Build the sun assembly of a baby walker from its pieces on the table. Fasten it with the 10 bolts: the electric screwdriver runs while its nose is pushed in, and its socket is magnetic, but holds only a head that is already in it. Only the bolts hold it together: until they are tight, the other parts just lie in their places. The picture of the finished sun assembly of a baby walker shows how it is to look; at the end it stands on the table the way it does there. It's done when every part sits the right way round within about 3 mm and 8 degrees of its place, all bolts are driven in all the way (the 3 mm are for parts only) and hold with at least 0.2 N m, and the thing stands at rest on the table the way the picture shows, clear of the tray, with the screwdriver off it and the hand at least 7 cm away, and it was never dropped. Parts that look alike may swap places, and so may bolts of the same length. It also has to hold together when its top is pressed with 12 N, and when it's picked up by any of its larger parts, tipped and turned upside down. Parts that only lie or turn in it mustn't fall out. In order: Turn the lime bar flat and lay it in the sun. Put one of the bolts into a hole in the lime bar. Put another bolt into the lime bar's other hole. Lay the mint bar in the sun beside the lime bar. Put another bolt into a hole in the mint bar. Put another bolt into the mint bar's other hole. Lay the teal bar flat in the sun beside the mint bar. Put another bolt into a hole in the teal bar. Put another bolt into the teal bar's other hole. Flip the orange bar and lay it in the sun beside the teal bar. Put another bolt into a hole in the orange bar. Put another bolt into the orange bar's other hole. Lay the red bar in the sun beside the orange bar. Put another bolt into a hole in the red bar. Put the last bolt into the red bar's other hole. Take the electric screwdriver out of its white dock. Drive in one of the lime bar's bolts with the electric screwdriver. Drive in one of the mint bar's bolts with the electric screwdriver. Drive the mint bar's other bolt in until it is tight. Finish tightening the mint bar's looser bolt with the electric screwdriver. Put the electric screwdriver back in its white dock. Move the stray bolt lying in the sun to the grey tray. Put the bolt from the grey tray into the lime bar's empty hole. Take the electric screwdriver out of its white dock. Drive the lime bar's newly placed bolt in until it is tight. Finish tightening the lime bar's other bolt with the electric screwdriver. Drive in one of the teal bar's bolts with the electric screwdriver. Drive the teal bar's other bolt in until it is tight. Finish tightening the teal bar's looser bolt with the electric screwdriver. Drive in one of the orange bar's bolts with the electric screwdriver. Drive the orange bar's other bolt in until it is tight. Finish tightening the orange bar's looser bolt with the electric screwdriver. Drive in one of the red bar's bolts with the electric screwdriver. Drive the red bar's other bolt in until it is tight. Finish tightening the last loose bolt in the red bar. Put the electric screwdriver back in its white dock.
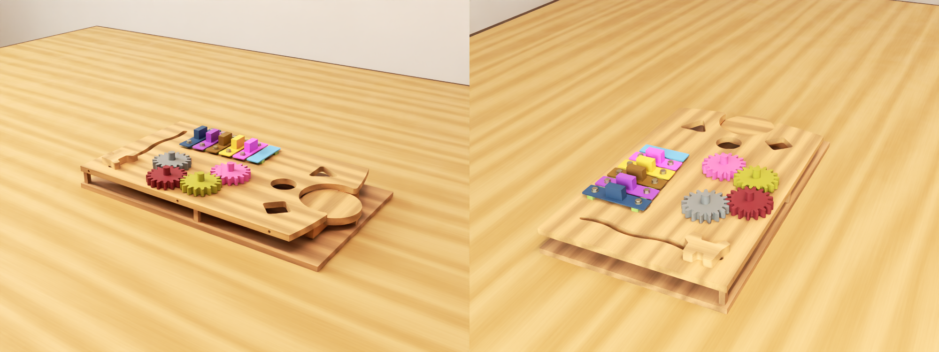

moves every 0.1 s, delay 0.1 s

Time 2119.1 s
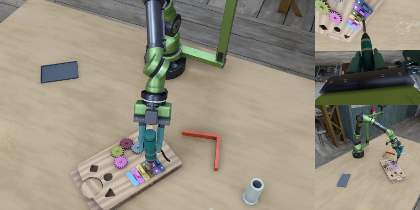C550 R492697376492582444599500486037e496618479

R500502501
R500502500
R500503501
R500504501
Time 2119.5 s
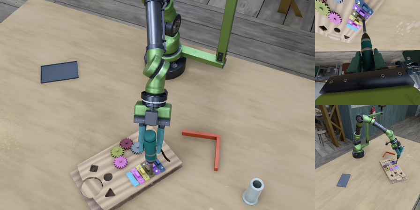C550 R492698376492582444599500486037e496618479

R500504501
R500504501
R500505501
R500506501
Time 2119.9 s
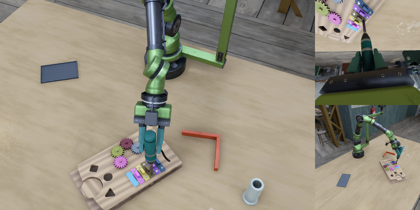C550 R492699376492582443599500486037e496618479

hold
hold
R500505501
R500506502
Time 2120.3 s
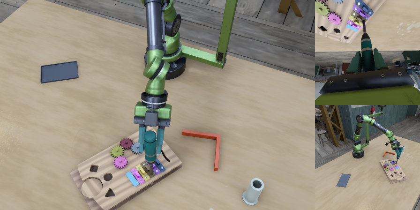C550 R492699376492582443599500486037e496618479

hold
R500506501
hold
R500505501501501499500
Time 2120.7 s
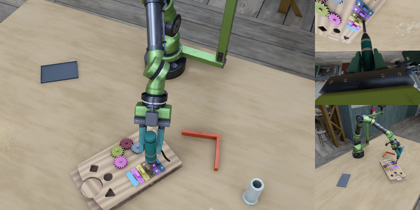C550 R492700376492582443599501487037e496618479

hold
hold
hold
hold
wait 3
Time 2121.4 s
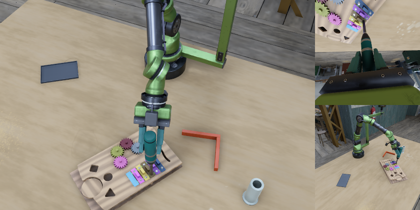C550 R492700376492582443599500486037e496618479

hold
hold
hold
hold
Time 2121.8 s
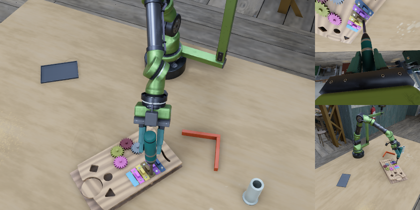C550 R492700376492582443599500486037e496618479

hold
hold
hold
hold
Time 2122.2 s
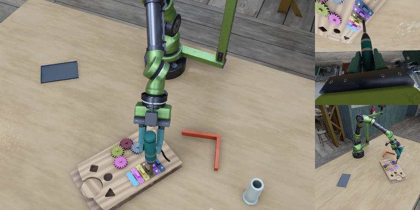C550 R492700376492582443599500486037e496618479

hold
hold
hold
hold
hold
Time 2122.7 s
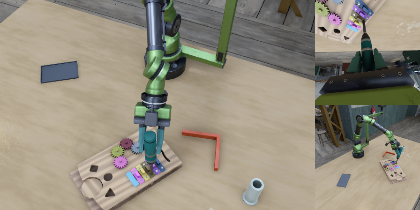C550 R492700376492582443599500486037e496618479

hold
hold
hold
hold
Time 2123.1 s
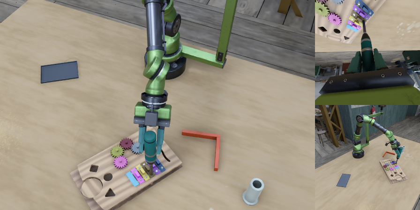C550 R492700376492582443599500486037e496618479

hold
hold
hold
hold
hold
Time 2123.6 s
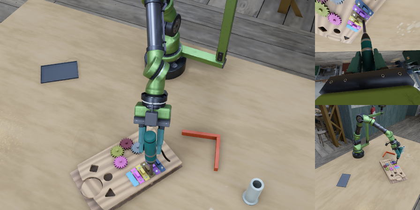C550 R492700376492582443599500486037e496618479

hold
hold
hold
hold
hold
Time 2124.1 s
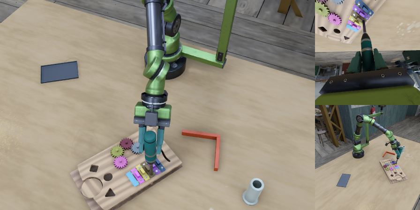C550 R492700376492582443599500486037e496618479

hold
R502503501501500501500
R503500500501500503500
R507500499502500505500
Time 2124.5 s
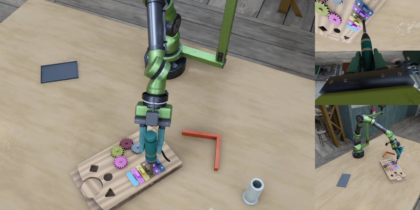C550 R493699376491582443599502486037e496618479

R511500498503500508500
R514502498503500511500
R515504498502500512500
R515505498502500511500
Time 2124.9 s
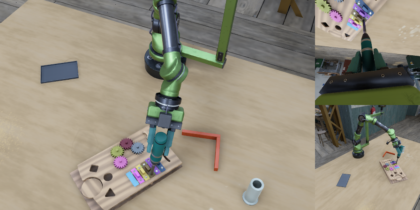C550 R497699375481582446598514486037e502619476

R515505498502500511500
R515506498502500511500
R515507498502500510500
R511506499501499507500
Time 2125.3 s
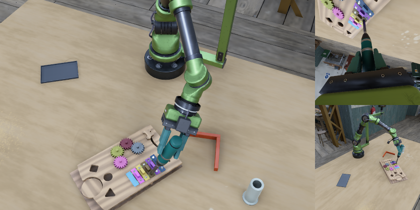C550 R505701374463577448593535486037e508621471

R506505500501500503500
R502503500
R500502500
R500501500
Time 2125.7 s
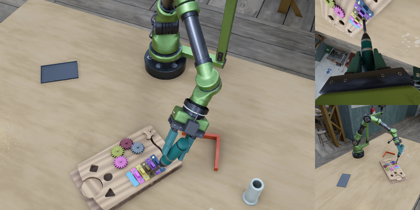C550 R507701373458575449590541487037e512622469

R500500500
R500499500
R501497501
R501495501
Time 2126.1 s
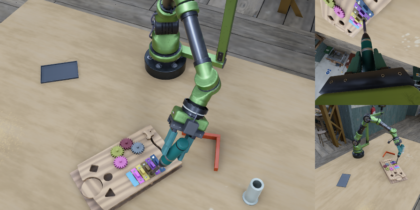C550 R507701373459576449591540487037e511622469

R500492501500500500500
R496488501499500498500
R491485503498500493500
R486487506498500488500
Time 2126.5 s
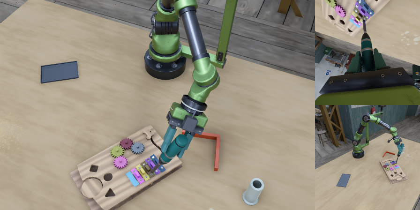C550 R506698374462577449592537486037e510621471

R484490508498499486500
R483494510497500485500
R483497512497500484500
R485499512498500486500
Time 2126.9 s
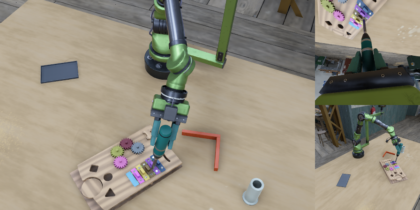C550 R499694378480581445598515486037e504617480

R488501511498500489500
R493501507499500493500
hold
R500499501
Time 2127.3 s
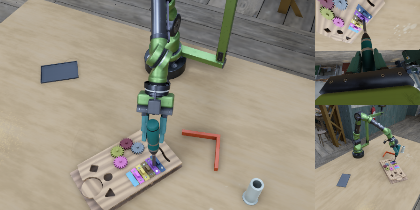C550 R494695382492582443599500486037e500615485

hold
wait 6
R500499500499500500500
hold
hold
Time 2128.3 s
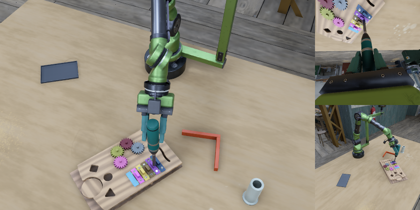C550 R494695382492582443599500486037e500615486

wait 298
R500499500500501500500
R500500499500503500500
R501500498500505500500
R502500496500508500500
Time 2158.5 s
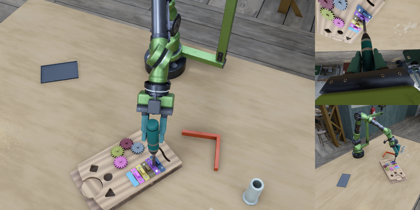C550 R494695382490582443599500484037e501615485

R502500495500512500500
R502500495500515500500
R502500495499516500500
R502501496499514500500
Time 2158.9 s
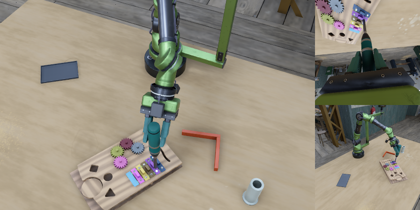C550 R495695380481582446594500467037e503616482

R501501497500512500500
R500502499500509500500
R500502500499506500500
R500501500500504500500
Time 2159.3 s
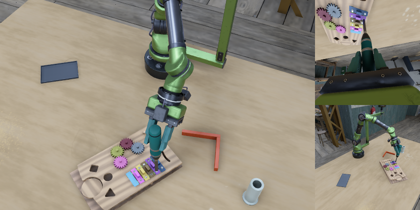C550 R495696378471582450587500450037e506618478

R500501500
R500501500
R501501500
R501501501
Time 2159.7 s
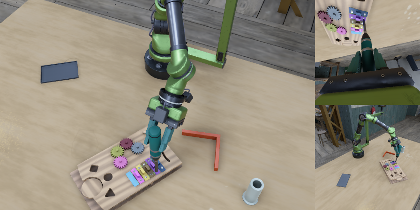C550 R495697379470582451585500447037e506618477

R500500500500499500500
R500501499501493499500
R500501498502486499500
R500501497502482499500
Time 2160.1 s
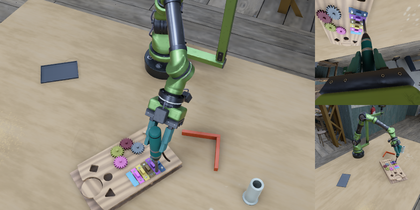C550 R495697378472582451587500451037e505618477

R499501497503482499500
R499501497503482499500
R499500496502482498500
R499500495502482498500
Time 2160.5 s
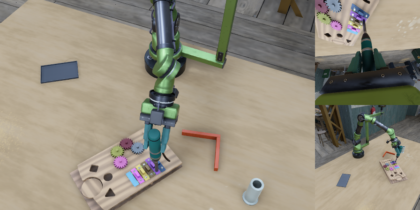C550 R495698377488585448597499477037e500618478

R500500495502482499500
R500500498501482499500
R500500500500482499500e477506499
R501500500499482499500
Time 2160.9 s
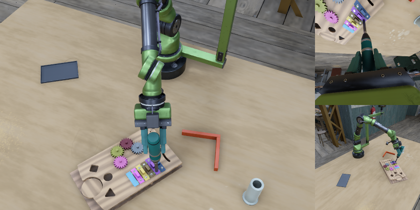C550 R495698375505586450600497504037e492620477

R501501500499482499500
R501501500499482499500
R500500500499482499500
R500500500499482499500
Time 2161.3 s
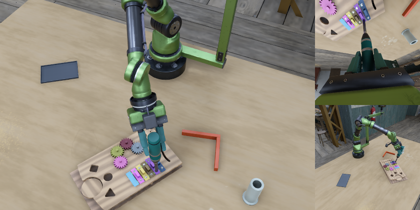C550 R496698375520586452595495531037e482623476

R501500499499483499500
R501500499499490499500
R501501500
R501501502499499500500
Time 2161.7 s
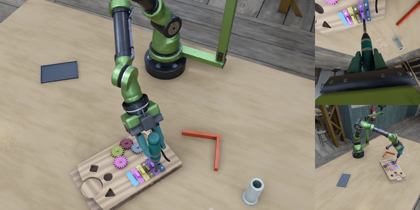C550 R496698375532585458585494552037e475628474

R502501504497500501500
R501500505497505501500
R501500505497509502500
R501500505497511502500
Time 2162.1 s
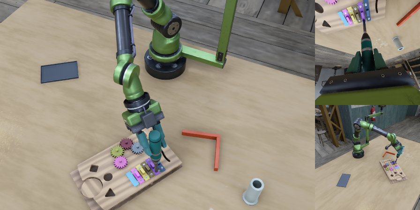C550 R496698376530583454587497550037e476626477

R501500505498511501500
R500500503499513501500
R500500501500516501500
R499500500500517501500
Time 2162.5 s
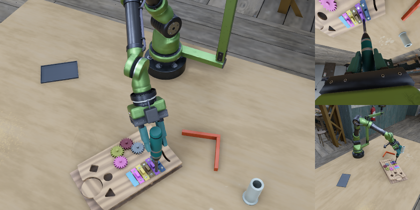C550 R497698378519582446594500533037e483621481

R499500500500517500500
R499500500500517500500
R499500500500517500500
R499500500500517500500
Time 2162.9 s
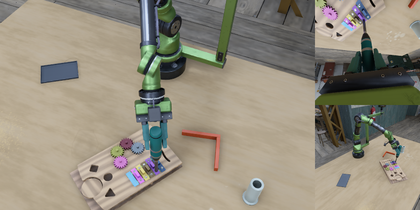C550 R496698378504582443600501508037e493618482

R499500501500516500500
R500500501500510500500
hold
R500501500
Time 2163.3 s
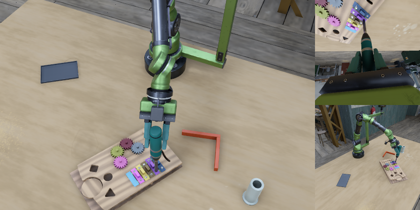C550 R496698378491582443599501486037e500617481

R500501500500500499500
hold
hold
hold
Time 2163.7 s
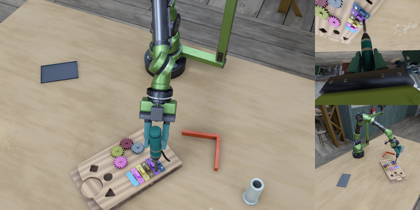C550 R496698378491582443599500486037e500617481

hold
hold
hold
hold
hold
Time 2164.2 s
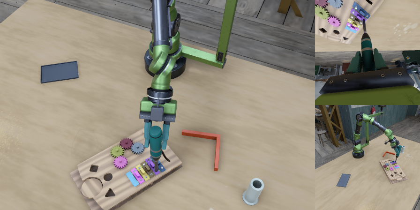C550 R496698378491582443599500486037e500617481

hold
hold
hold
hold
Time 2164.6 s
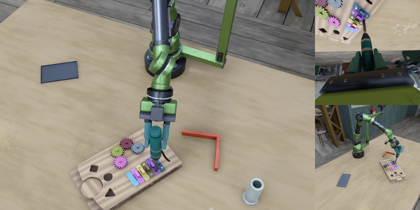C550 R496698378491582443599500486037e500617481

hold
hold
hold
hold
hold
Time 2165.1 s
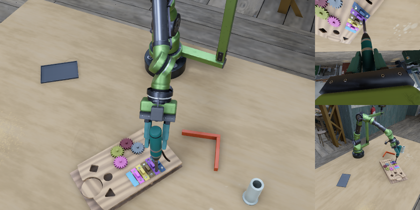C550 R496698378492582443599500486037e500617481

hold
hold
hold
hold
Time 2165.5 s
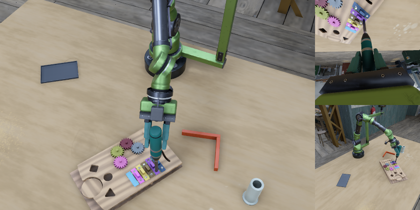C550 R496698378492582443599500486037e500617481

hold
hold
hold
hold
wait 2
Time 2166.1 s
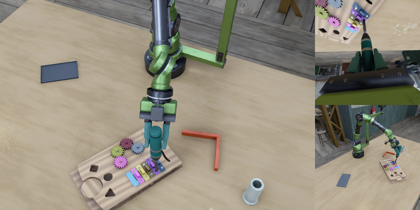C550 R496698378492582443599500486037e500617481

hold
hold
hold
hold
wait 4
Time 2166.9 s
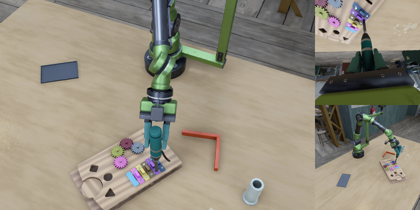C550 R496698378492582443599500486037e500617481

hold
hold
hold
hold
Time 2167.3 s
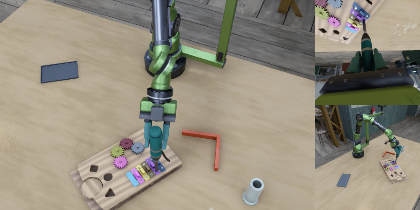C550 R496698378492582443599500486037e500617481

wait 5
R502501498
R502501499
R501501501
R500501502
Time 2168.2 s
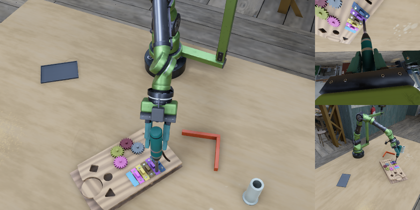C550 R496698378491582443599501486037e500617481

R498500501
R498500499
R501500499
hold
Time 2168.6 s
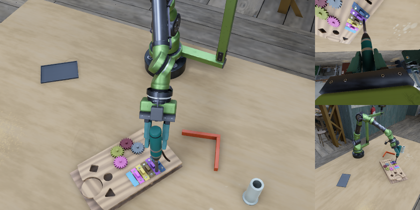C550 R496698378492582443599500486037e500617481

R501500502
R499500502
R498501499
R500500498
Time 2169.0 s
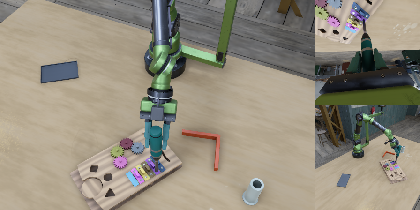C550 R496698379492581442599500486037e500617482

R502500500
hold
hold
R499500500
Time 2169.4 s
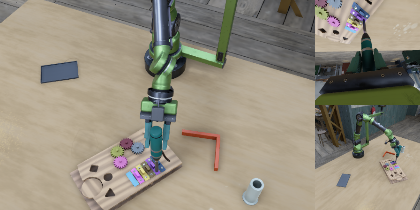C550 R496698378491582443599501486037e500617481

hold
hold
hold
hold
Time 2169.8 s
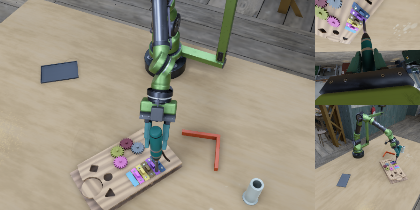C550 R496698378492582443599500486037e500617481

hold
hold
hold
hold
hold
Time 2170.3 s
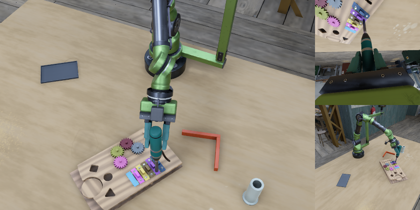C550 R496698378492582443599500486037e500617481

hold
hold
hold
hold
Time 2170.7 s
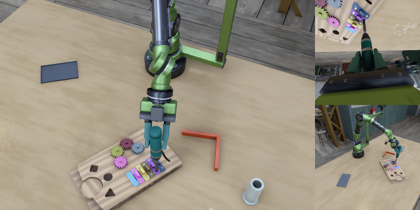C550 R496698378492582443599500486037e500617481

hold
hold
hold
hold
hold
